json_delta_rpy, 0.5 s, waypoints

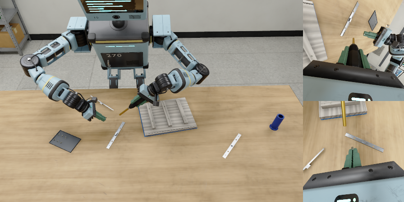R 517 -102 850, 0 64 -77, 97 17 14, 2. L 490 83 940, -1 -70 -71, -1 -71 70, 29. Base. Camera 1349 127 1871, -68 3 -73, 5 100 0

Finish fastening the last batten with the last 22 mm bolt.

{"right": {"position": {"x": -32.0, "y": 58.6, "z": -23.5}, "rotation": {"roll": 10.0, "pitch": 9.8, "yaw": -8.7}, "grip": 0.00}, "left": {"position": {"x": 0.0, "y": 0.2, "z": 0.1}, "rotation": {"roll": -0.1, "pitch": 0.0, "yaw": 0.0}, "grip": 0.00}, "base": {"forward": 0.0, "left": 0.1, "turn_left": 0.0}}
